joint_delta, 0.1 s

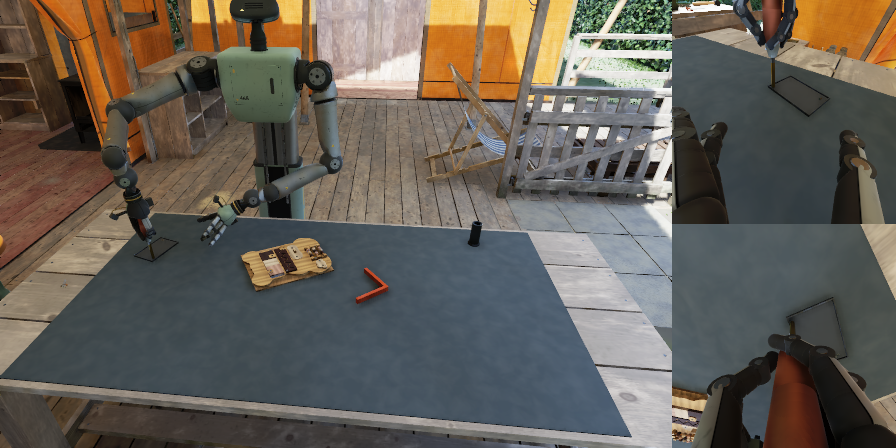R joints 62 54 -80 81 -74 -9 -118, 517 -369 126, -3 8 -100, -62 -78 -5, 25, tips 0 -13 143, 23 -8 143, 0 30 148, -23 -1 145. L joints 8 13 -63 88 -7 -13 103, 394 -209 84, 39 -82 -42, -90 -43 0, 126, tips 0 76 145, 23 -102 130, 0 -74 147, -23 -102 129. Torso joints 861. Base. Camera 1806 463 987, -85 -8 -52, -9 100 0

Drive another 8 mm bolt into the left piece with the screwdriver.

R497495505500504494532485t500526484i500496498m500471490r500497498 L500500500500499500500500t500500500i500499498 B500500500
